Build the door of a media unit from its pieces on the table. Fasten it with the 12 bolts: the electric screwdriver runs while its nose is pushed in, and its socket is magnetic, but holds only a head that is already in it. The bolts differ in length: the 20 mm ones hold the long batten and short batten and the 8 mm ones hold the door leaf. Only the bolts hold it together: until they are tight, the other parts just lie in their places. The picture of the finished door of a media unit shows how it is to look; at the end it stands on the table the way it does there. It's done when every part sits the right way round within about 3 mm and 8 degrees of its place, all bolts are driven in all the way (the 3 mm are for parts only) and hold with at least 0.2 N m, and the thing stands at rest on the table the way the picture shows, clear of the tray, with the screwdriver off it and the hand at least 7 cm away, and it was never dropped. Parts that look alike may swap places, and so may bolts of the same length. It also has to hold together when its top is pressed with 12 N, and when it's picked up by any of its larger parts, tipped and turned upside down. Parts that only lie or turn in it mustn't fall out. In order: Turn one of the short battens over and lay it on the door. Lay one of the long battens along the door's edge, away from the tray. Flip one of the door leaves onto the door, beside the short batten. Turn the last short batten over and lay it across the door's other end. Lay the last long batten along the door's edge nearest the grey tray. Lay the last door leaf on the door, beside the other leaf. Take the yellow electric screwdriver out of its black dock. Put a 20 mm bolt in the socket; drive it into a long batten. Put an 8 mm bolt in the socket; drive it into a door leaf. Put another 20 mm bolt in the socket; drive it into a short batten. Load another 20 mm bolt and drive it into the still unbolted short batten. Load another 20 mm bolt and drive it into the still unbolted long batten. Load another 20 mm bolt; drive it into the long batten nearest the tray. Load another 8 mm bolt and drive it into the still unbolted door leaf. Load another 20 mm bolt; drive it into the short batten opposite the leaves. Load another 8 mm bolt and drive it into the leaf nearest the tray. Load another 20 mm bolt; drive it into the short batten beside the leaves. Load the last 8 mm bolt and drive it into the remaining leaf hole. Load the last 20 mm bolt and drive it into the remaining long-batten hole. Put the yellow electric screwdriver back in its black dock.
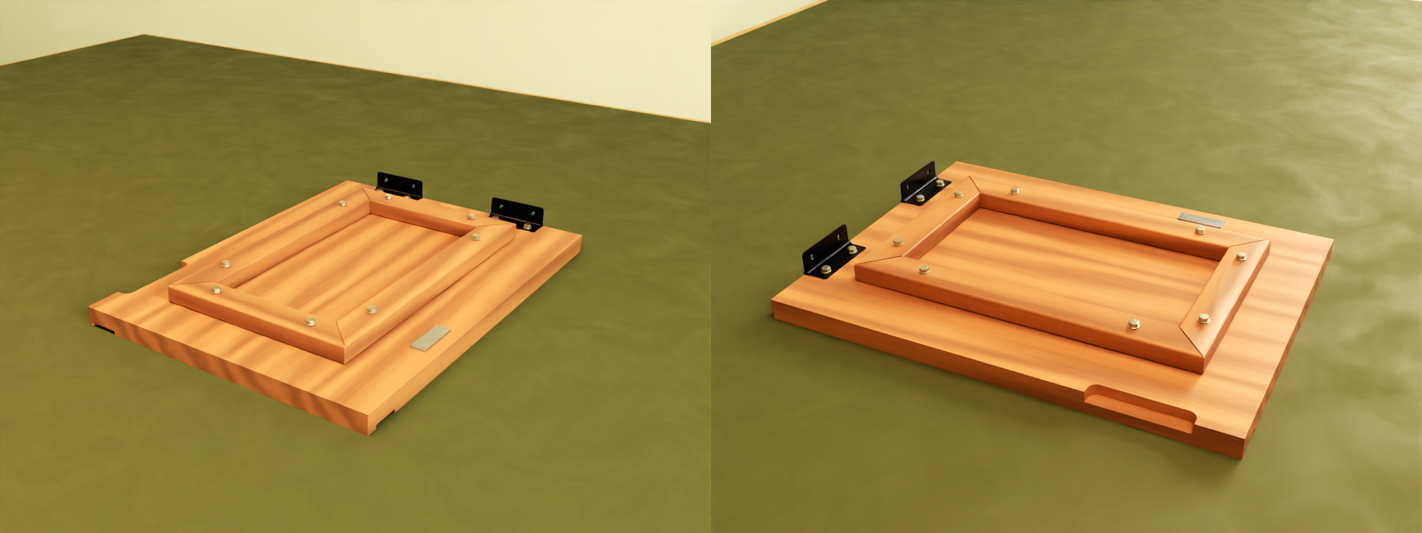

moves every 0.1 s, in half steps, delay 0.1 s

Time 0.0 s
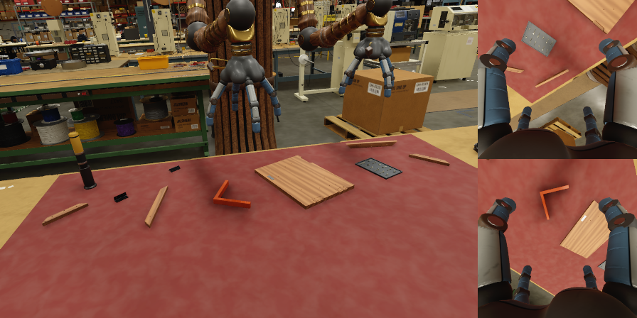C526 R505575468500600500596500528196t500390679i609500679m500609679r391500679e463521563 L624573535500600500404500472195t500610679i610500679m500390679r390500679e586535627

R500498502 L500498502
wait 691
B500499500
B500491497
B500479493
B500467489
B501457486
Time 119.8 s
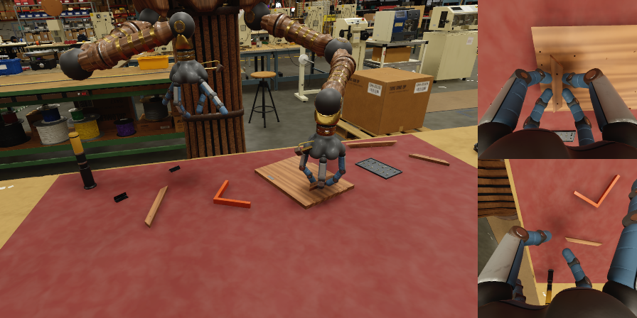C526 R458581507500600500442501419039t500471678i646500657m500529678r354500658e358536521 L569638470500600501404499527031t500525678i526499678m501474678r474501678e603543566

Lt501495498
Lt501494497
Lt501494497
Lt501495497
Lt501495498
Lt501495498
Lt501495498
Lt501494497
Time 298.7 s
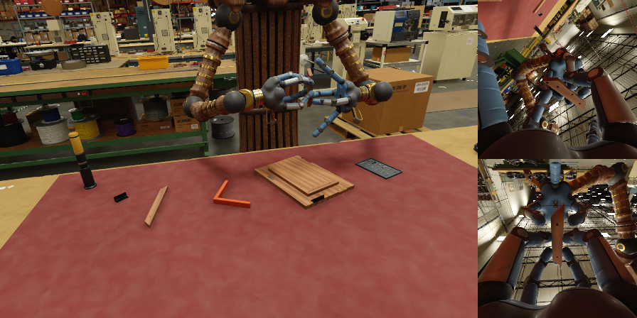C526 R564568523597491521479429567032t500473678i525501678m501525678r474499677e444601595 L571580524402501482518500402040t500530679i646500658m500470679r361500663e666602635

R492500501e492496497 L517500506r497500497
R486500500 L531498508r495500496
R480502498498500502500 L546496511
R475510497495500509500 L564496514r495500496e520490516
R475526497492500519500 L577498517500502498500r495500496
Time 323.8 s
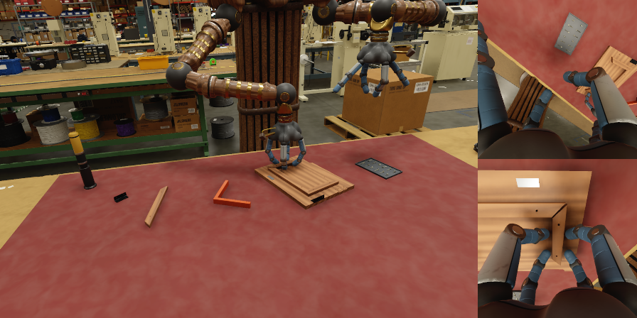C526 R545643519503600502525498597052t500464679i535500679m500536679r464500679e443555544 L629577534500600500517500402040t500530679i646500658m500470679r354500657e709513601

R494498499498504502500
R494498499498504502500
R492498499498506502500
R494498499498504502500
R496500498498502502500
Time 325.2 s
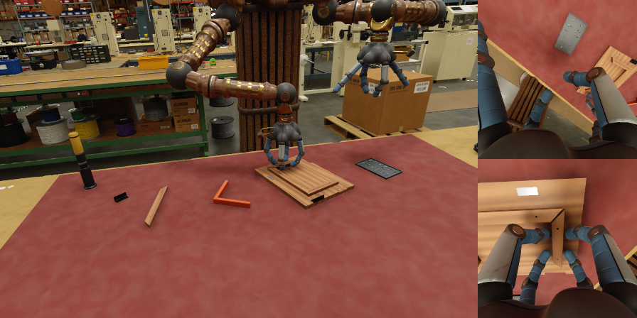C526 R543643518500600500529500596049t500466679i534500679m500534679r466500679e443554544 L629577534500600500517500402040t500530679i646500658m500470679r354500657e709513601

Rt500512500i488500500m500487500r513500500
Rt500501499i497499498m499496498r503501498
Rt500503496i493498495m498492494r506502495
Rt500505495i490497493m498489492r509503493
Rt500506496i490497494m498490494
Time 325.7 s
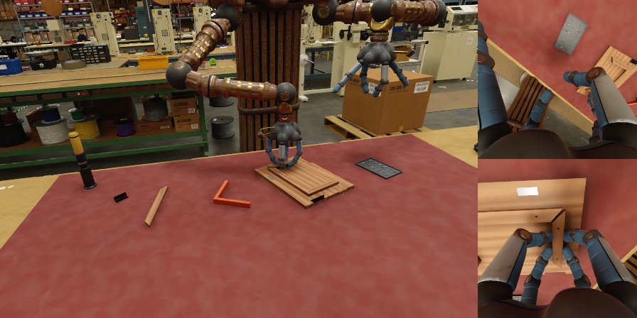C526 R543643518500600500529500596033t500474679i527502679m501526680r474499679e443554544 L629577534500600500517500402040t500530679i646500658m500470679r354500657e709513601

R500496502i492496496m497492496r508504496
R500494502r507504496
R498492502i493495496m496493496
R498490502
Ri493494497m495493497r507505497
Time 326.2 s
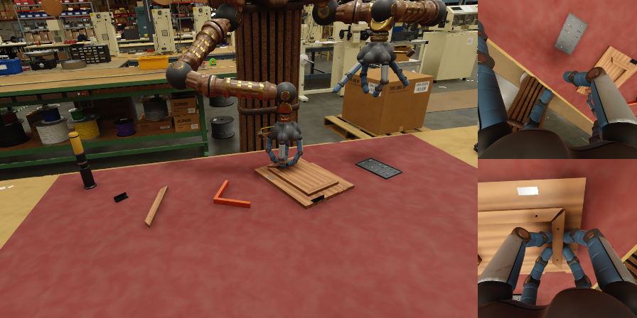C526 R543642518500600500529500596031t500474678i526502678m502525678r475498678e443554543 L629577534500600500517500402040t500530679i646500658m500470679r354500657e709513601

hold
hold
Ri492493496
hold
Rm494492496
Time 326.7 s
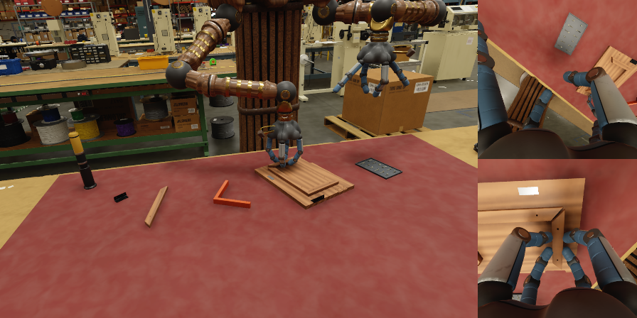C526 R543641518500600500529500596031t500474678i526502678m502525678r475499678e443554543 L629577534500600500517500402040t500530679i646500658m500470679r354500657e709513601

Rr508505496
Rr508506496
Rm494493497
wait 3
Rm493493496
hold
Rr508507496
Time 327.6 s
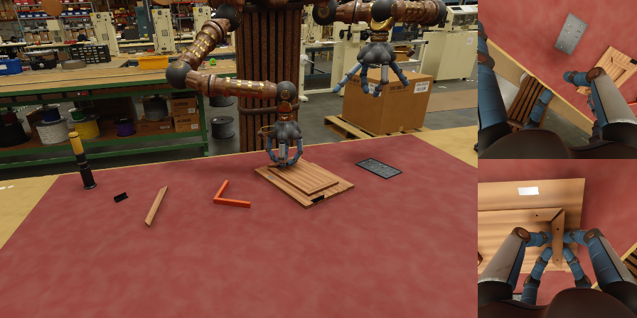C526 R543641518500600500529500596031t500474678i526502678m502525678r475499678e443554543 L629577534500600500517500402040t500530679i646500658m500470679r354500657e709513601

Ri493493497m493493497
hold
Rt501506497
Rt501506497
Rt501506497
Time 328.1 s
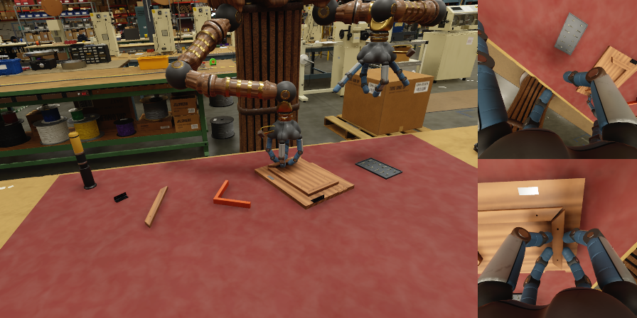C526 R543641518500600500529500596032t500475678i526502678m501525678r475499678e443554543 L629577534500600500517500402040t500530679i646500658m500470679r354500657e709513601

Rt501506497
Rt501506497
Rt501506497
Rt501506497
Rt501506497
Rt501506497
Rt501506497
Rt501506497i492493496
Rt501506497
Rt501506497
Rt501506497
Rt501506497
Rt501506497
Rt501506497
Rt501506497
Rt501506497
Rt501506497m493492496
Rt501506497
Rt501506497
Rt501506497
Rt501506497
Rt501506497
Rt501506497
Rt501506497
R498498502500498500500t501506497
R496500502502494500500t501506497
R496502500502494500500t501506497
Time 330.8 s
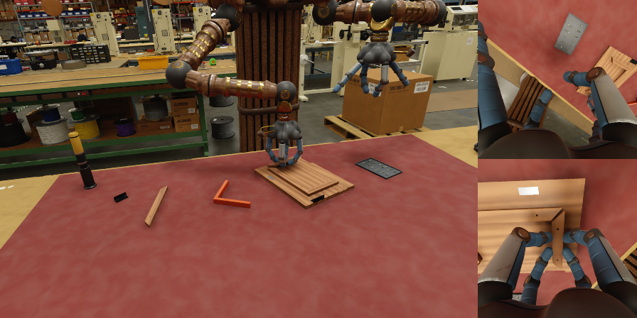C526 R543641518500600500528500596031t500475678i526502678m501525678r475499678e443554543 L629577534500600500517500402040t500530679i646500658m500470679r354500657e709513601

R496504498502494502500t501506497
R498504500t501506497
R500502500t501506497
Rt501505498i494494497m495493497r507505497
R498500500t501504498
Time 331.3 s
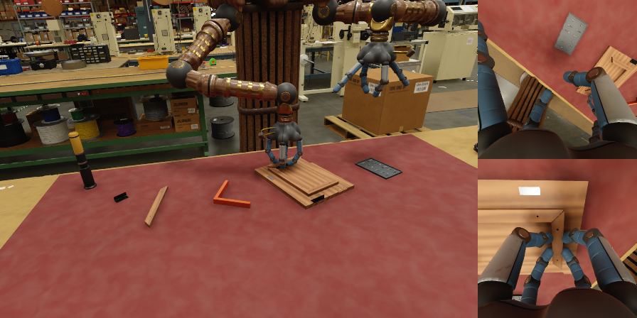C526 R543642518499600501525499597029t500476677i524500677m500525677r476500678e444553543 L629577534500600500517500402040t500530679i646500658m500470679r354500657e709513601

Rt501504498
Rt501504498
Rt501504498
Rt501504498
Rt501504498
Rt501504498
Rt501504498
Rt501504498
Rt501504498
Rt501504498
Rt501504498
Rt501504498
Rt501504498r508504496
Rt501504498i495494498
Rt501504498
Rt501504498
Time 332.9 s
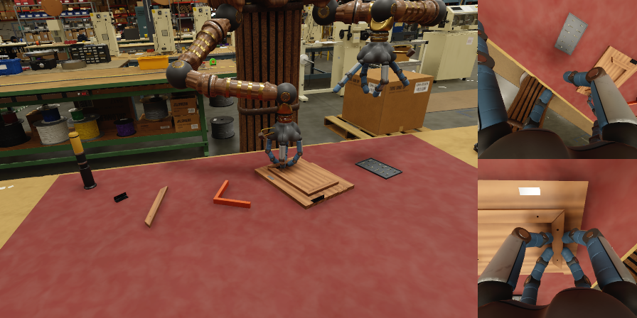C526 R543642518499600501525499597029t500476677i524500677m500525678r476500678e444553543 L629577534500600500517500402040t500530679i646500658m500470679r354500657e709513601

Rt501504498
Rt501504498
Rt501504498i494494497
Rt501504498
Rt501504498
Rt501504498
Rt501504498
Rt501504498
Rt501504498
Rt501504498
Rt501504498
Rt501504498
Rt501504498
Rt501504498
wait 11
R498498502500500498500
R498498502498500496500
R498500500498500496500
R498500500497500494500
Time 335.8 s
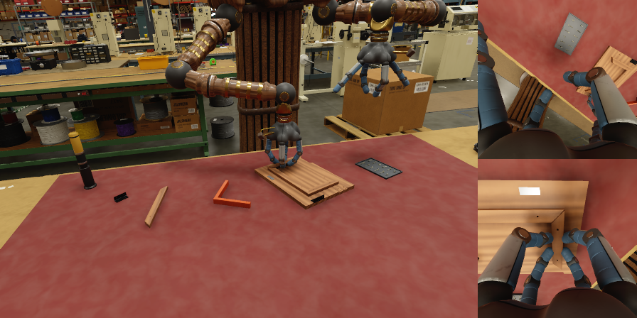C526 R543642518501600500525499597029t500476677i524500677m500525678r476500678e443554543 L629577534500600500517500402040t500530679i646500658m500470679r354500657e709513601

hold
R498500500498500498500
R498502500
R498504502
hold
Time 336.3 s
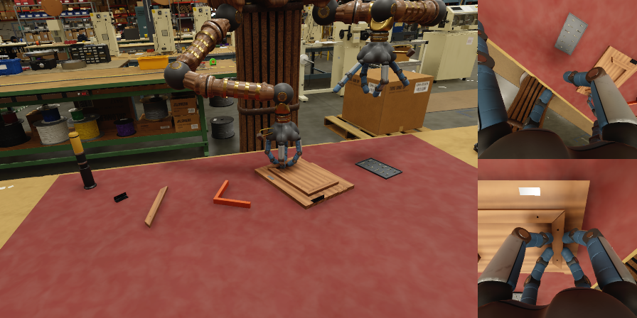C526 R543643518503600499525500597029t500476677i524501677m500525678r476500678e441555545 L629577534500600500517500402040t500530679i646500658m500470679r354500657e709513601

Rt501504498r508503496
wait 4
Rt501504498i495496498m496493497r507504497
Rt500502499i498497499m498497498r503502498
Rt500499500i500499500m500501500r499500500
Ri501500500
Rt500498500i502500500m499502500r498500500
Rt500498500i502499500m499502500r498500500
Rt500497500i504499500m499503500r496500500
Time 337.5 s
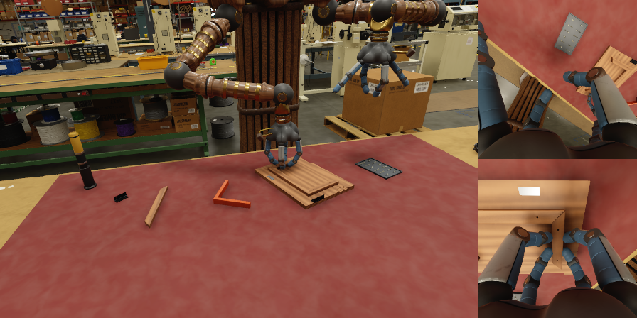C526 R542643518503600499525500597034t500474677i527501677m500527678r473499678e441555545 L629577534500600500517500402040t500530679i646500658m500470679r354500657e709513601

R500498502t500492501i509499501m500509501r492501501
Ri509499501m500508501
Rt500494501i506499501r494500501
hold
Ri502500501
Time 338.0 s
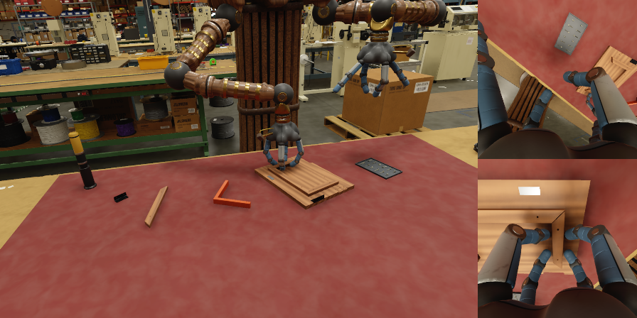C526 R543643518503600499525500597051t500465678i535500678m500535679r465500679e441555545 L629577534500600500517500402040t500530679i646500658m500470679r354500657e709513601

Ri502500501r499500500
R498498502
R496496502i503500501
R498494502
R498496502i501500500
Ri499500500
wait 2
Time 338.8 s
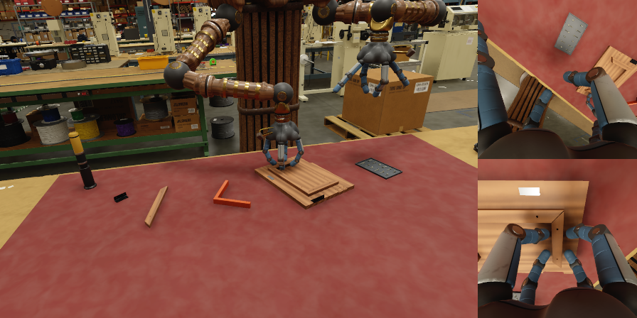C526 R542642518503600499525500597051t500465678i536500679m500536679r464500679e441554545 L629577534500600500517500402040t500530679i646500658m500470679r354500657e709513601

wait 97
R500494500
R500488500
R498478502
R496466502t500496500i503500500m500503500r497500500
R492454499500504500500e491474491
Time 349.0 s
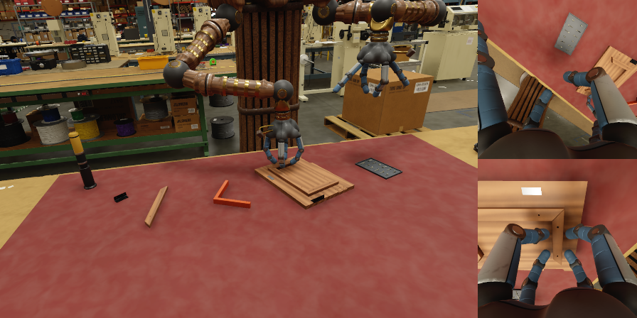C526 R542639518503600499525500597052t500465678i536500679m500536679r464500679e441553544 L629577534500600500517500402040t500530679i646500658m500470679r354500657e709513601

R483446496500508500500 Le498494496
R468450488502516500500
R451462480502524500500
R432478470502534500500
R417488460502542500500
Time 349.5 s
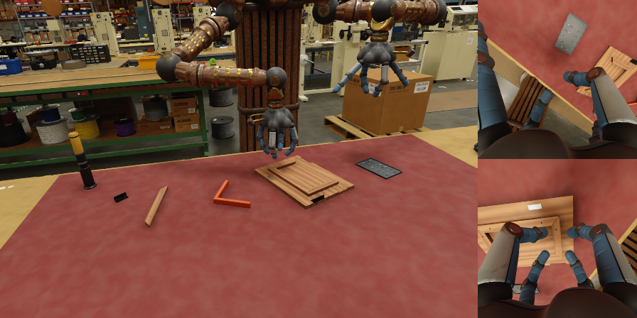C526 R534627514503600499539500592058t500461678i539500679m500538679r461500679e434547546 L629577534500600500517500402040t500530679i646500658m500470679r354500657e709512601

R408498459502546502500
R406500459500546502500
R406502459500546502500
R406506459500548502500
R408506459500548502500
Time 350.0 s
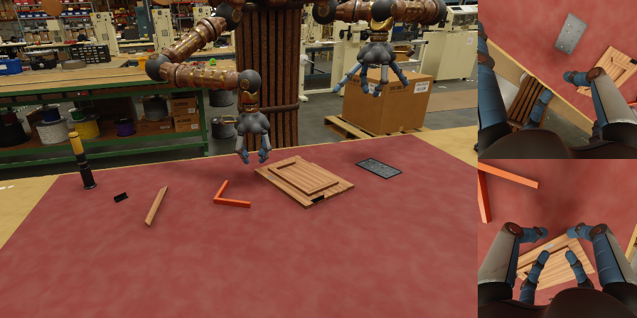C526 R509627502502600499575499567058t500461678i539500679m500538679r461500679e421548557 L629577534500600500517500402040t500530679i646500658m500470679r354500657e709512601

R408504459500546500500e471504526
R408504459500546500500
R408504459500548502500
R410502458500548502500
R411504460500546502500e490500515
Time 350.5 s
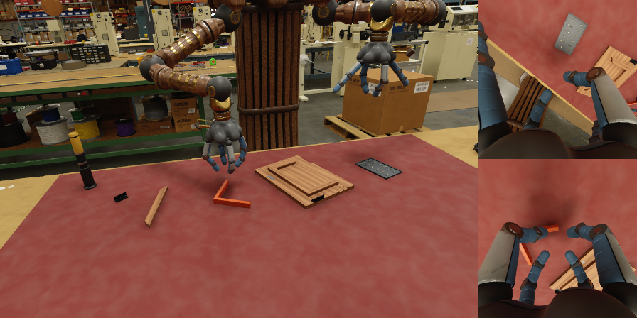C526 R484629490502600500596498527058t500461678i539500679m500538679r461500679e412550566 L629577534500600500517500402040t500530679i646500658m500470679r354500657e709513601

R409502461500546502500
R408498459498546502500
R411498460498548502500
R409496463498548502500e496494500
R411498460500546502500
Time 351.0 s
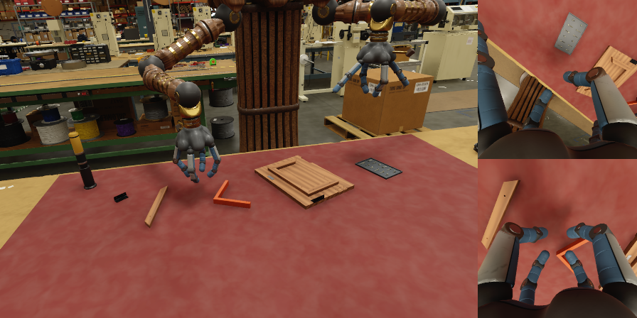C526 R459629479501600500598499482058t500461678i539500679m500538679r461500679e409550571 L628577534500600500517500402040t500530679i646500658m500470679r354500657e709513601

R410498456500546502500
R412502458498546502500
R413502462498546502500e508492483
R419508465498542502500
R430514468498536502500
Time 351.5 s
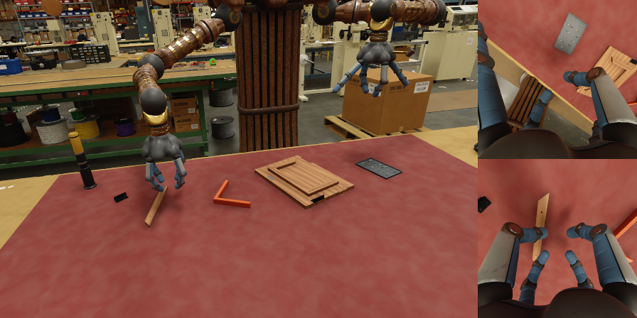C526 R434630467501600501581500442058t500461679i539500679m500538679r461500679e410549569 L628577534500600500517500402040t500530679i646500658m500470679r354500657e709513601

R449522478498528502500
R466524486498518502500
R483520494498508502500
R496514498498502502500
R500508502
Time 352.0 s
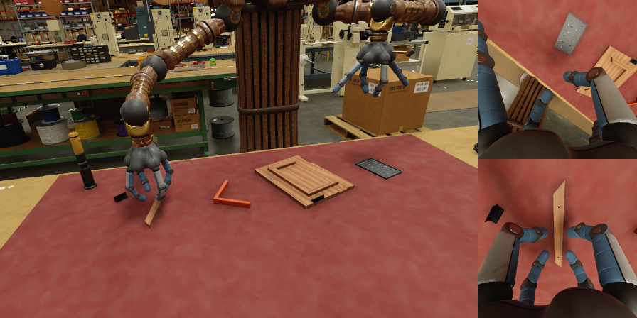C526 R423636462500600500569500427058t500461678i539500679m500538679r461500679e413550565 L628577534500600500517500402040t500530679i646500658m500470679r354500657e709513601

hold
hold
hold
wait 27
R502500502
R504508502
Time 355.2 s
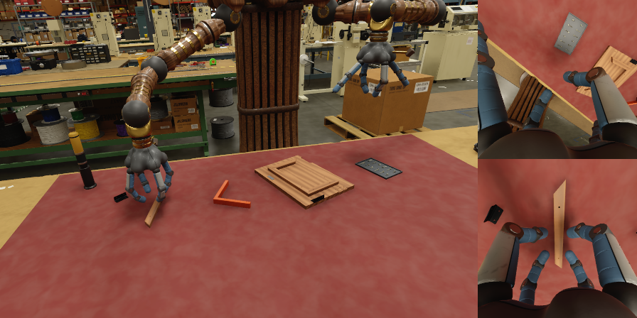C526 R423637462500600500569500428058t500461678i539500679m500538679r461500679e413551565 L628577534500600500517500402040t500530679i646500658m500470679r354500657e709513601

R506518501
R506530501500502500500e513508488
R504532502
R500526502
R500518502
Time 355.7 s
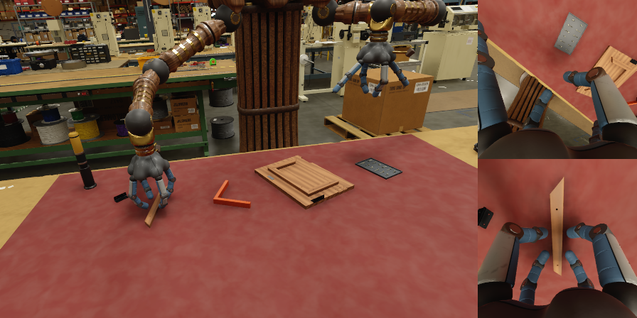C526 R424644462500600500568500427058t500461678i539500679m500538679r461500679e415553564 L628577534500600500517500402040t500530679i646500658m500470679r354500657e709513601

R500512502
R502504502
R502502502
hold
Rm500501500r500501500
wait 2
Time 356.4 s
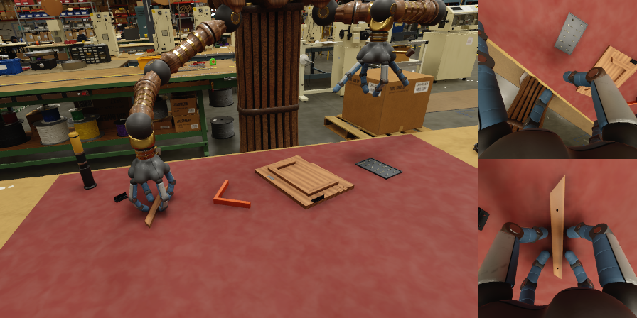C526 R424647462500600500568500427058t500461678i539500679m500539678r462500679e416554564 L628577534500600500517500402040t500530679i646500658m500470679r354500657e709513600

hold
R502500502
Rt500501500i498500500m500499500r502501500
R502498502t500507500i493500500m500493500r507501500
Rt500511500i488501500m500489500r511500500
Rt500511500i488501500m500489500r512500500
Rt500511500i488500500m500488500r512500500
Rt500511500i487500500m500488500r512500500
Rt500501499i496500498m499497498r503500498
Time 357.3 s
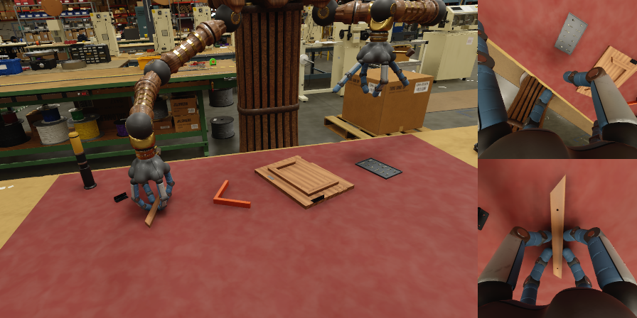C526 R424646461500600500568500427036t500473679i528500680m501528679r473500680e416554564 L628577534500600500517500402040t500530679i646500658m500470679r354500657e709513600

Rt500503496i492499494m498493494r507501494
Rt500504495i490499492m498491492r508502493
Ri491498494m498492495r507503495
R500494502i493497497m497494497
R500492502i495495498r506504497
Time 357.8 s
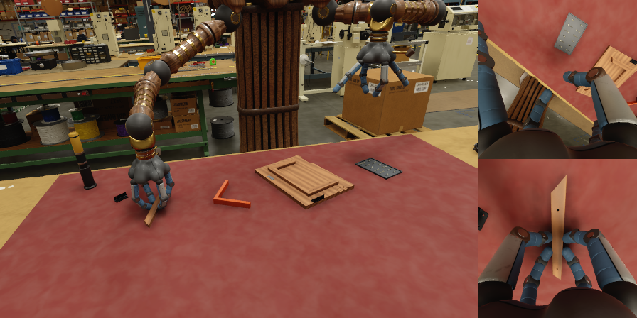C526 R424647461500600500568500427031t500474678i525502677m502525677r475498678e416554564 L628577534500600500517500402040t500530679i646500658m500470679r354500657e709513600

R500490502m496495498
Ri494494497r506505497
Rm495495498
hold
Ri494494497
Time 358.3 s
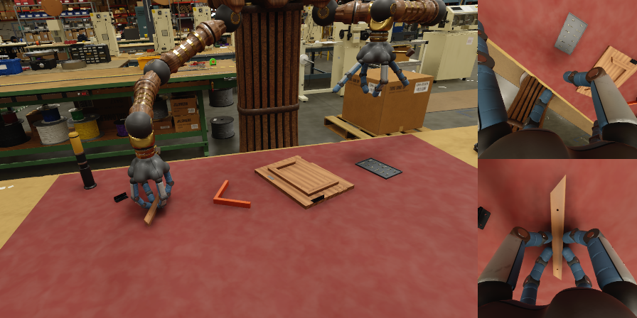C526 R424646461500600500568500427032t500474678i525502677m502525677r475498677e416554564 L628577534500600500517500402040t500530679i646500658m500470679r354500657e709513601

Ri494493497
Rr507505497
Rr507506497
R500496502t500505497m494495497
R500492502m494495498
R502486502
R502476502
R504464503t500505498m493494498r507506497
